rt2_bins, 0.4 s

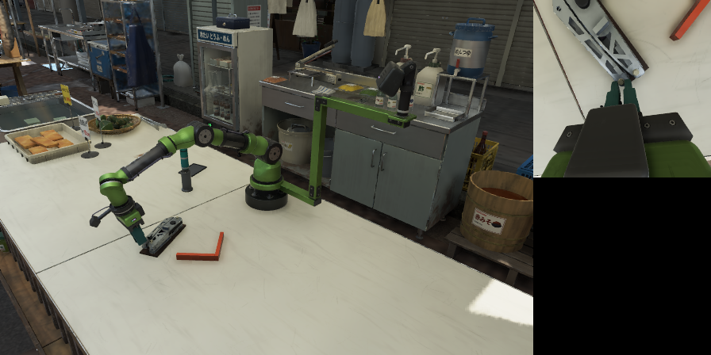R 527 -30 52, -25 2 -97, 3 100 2, 10. Camera 954 982 785, -62 -64 -45, -72 69 1

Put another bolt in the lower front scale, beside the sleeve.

0 128 127 128 128 129 128 186
